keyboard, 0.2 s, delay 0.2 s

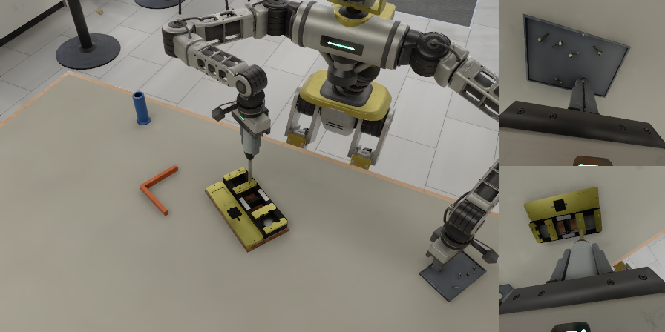R 3 840 851, -1 100 0, -55 0 83, 38. L 488 1024 596, 1 100 0, -81 1 -59, 2. Base. Camera 1799, 0 74 68, 100 0 0

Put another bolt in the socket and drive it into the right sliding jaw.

R> x10 L> x1
